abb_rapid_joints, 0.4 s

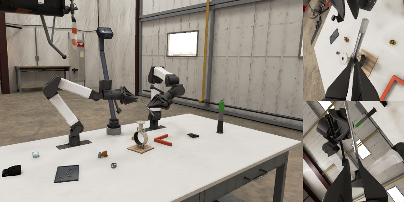R joints 77 -33 146 -22 98 -61, 202 39 259, 36 93 -2, -45 15 -88, 19. L joints 15 -2 104 65 34 38, 274 83 226, -9 -83 -55, -33 55 -77, 8. Camera 1438 -815 511, -77 61 -17, 62 79 2
T_ROB_R: MoveAbsJ [77.0,-32.9,146.0,-21.7,98.0,-61.4], vmax, fine, tool0;
T_ROB_R: g_MoveTo 19.0;
T_ROB_L: MoveAbsJ [14.6,-2.2,103.8,65.4,34.5,38.4], vmax, fine, tool0;
T_ROB_L: g_MoveTo 7.7;

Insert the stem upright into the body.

T_ROB_R: MoveAbsJ [77.0,-32.9,146.1,-21.8,98.0,-61.4], vmax, fine, tool0;
T_ROB_L: MoveAbsJ [14.7,-2.1,103.4,65.4,34.0,39.1], vmax, fine, tool0;
T_ROB_L: g_MoveTo 0.0;
